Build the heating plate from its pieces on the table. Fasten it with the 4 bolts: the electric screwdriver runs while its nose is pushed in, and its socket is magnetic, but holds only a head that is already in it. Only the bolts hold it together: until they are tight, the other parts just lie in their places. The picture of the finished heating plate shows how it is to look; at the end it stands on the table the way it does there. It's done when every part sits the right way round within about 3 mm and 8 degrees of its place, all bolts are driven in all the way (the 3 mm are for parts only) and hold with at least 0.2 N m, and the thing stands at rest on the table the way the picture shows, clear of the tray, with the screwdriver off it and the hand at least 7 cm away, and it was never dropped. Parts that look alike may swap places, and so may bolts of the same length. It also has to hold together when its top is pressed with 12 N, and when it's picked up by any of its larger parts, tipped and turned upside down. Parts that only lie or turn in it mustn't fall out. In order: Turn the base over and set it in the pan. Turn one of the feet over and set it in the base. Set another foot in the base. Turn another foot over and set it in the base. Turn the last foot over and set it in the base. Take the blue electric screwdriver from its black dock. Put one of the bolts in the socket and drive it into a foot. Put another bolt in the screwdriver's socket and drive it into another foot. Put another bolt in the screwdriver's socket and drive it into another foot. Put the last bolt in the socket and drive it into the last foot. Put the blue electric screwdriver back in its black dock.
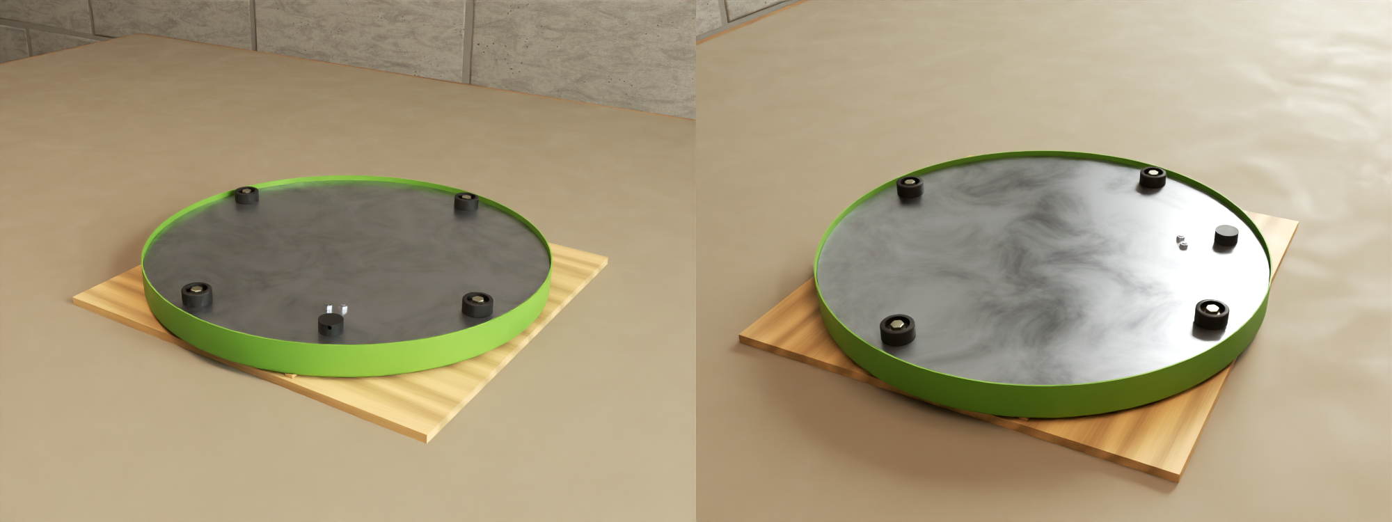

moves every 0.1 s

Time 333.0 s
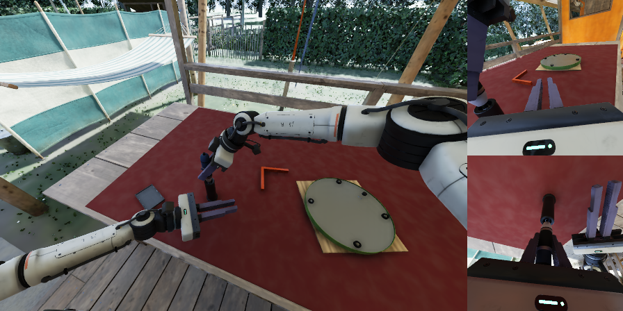C544 R470612348445583505488498401031e566533299 L501623319592521534536498407015e381585255

R501510500
R501509499
R500505500
hold
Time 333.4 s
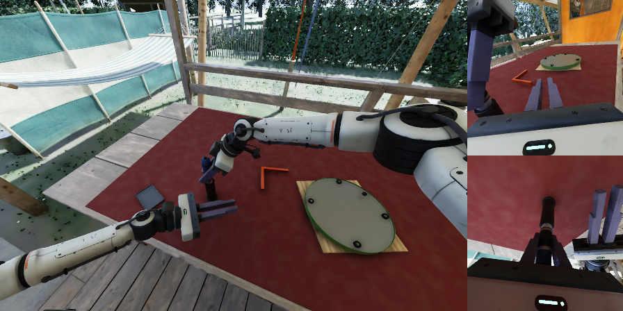C544 R471617348445583505488498401031e566536299 L501623319592521534536498407015e380585255

hold
hold
hold
R500500500500500500531
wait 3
